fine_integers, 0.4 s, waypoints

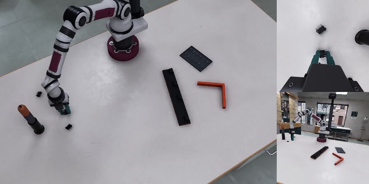R 202 -423 13, 0 0 -100, -37 -93 0, 23. Camera 888 -409 1184, -44 25 -86, 50 86 -1
20206,-42297,1282,-30859,5859,-21,2276

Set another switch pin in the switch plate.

20635,-41633,2623,-30856,5854,-24,2024
